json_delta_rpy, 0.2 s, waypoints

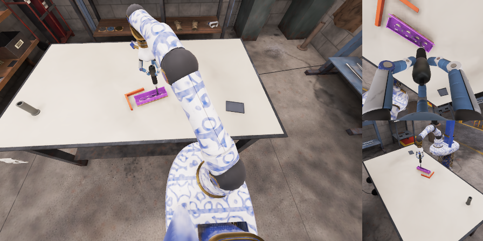R 584 272 205, 1 -4 -100, 41 -91 4, 29, tips 0 -24 146, 17 10 146, -21 11 146. Base. Camera 6 148 700, 48 -2 -88, -5 -100 0

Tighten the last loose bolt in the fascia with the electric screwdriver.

{"arm": {"position": {"x": 0.2, "y": -0.1, "z": -7.7}, "rotation": {"roll": 0.1, "pitch": -0.1, "yaw": -1.5}, "grip": 0.10, "thumb": {"thumb_x": -1.0, "thumb_y": 24.0, "thumb_z": -12.0}, "index": {"index_x": -14.2, "index_y": -7.8, "index_z": -7.0}, "middle": {"middle_x": 24.0, "middle_y": -24.9, "middle_z": -19.0}}, "base": {"forward": 0.0, "left": -0.3, "turn_left": 0.0}}
